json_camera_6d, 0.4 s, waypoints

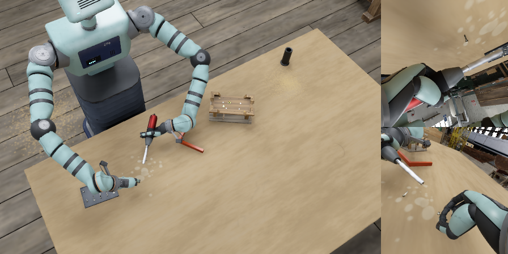R -249 232 1553, 3 15 99, 100 7 -4, 0, tips 15 34 90, 16 45 91, 5 38 53. L -213 37 1603, -86 14 -49, 46 -21 -87, 0, tips 12 -34 101, 17 -40 102, 4 -37 101. Base. Camera 1492, 0 -52 -86
{"right": {"position": [-0.249, 0.232, 1.553], "rotation": [0.072, -0.986, 0.151, 0.997, 0.067, -0.037], "gripper": 0.000, "thumb": [0.015, 0.034, 0.090], "index": [0.016, 0.045, 0.091], "middle": [0.005, 0.038, 0.053]}, "left": {"position": [-0.213, 0.037, 1.603], "rotation": [0.222, 0.968, -0.114, 0.456, -0.207, -0.865], "gripper": 0.000, "thumb": [0.012, -0.034, 0.101], "index": [0.017, -0.040, 0.102], "middle": [0.004, -0.037, 0.101]}, "base": [0.000, 0.000, 0.000]}

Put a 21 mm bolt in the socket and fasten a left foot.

{"right": {"position": [-0.217, 0.196, 1.570], "rotation": [0.186, -0.977, 0.100, 0.979, 0.176, -0.102], "gripper": 0.000, "thumb": [0.015, 0.038, 0.087], "index": [0.017, 0.041, 0.088], "middle": [0.005, 0.038, 0.053]}, "left": {"position": [-0.219, 0.039, 1.601], "rotation": [0.221, 0.968, -0.114, 0.456, -0.206, -0.866], "gripper": 0.000, "thumb": [0.016, -0.054, 0.092], "index": [0.016, -0.023, 0.092], "middle": [0.004, -0.035, 0.099]}, "base": [0.000, 0.000, 0.000]}
